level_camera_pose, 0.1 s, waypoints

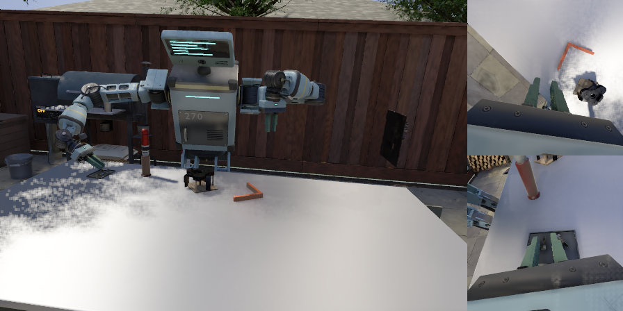R -608 480 1391, 82 57 -6, -8 0 -100, 23. L 171 252 1311, 0 100 0, -86 0 -50, 22. Base. Camera 522, 1 28 96, 100 -5 0
R348620598582557494492500400023 L543563578500600500414500450022 B500500500

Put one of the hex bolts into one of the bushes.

R348622599580557482478500402018 L543563578500600500414500449022 B500501500
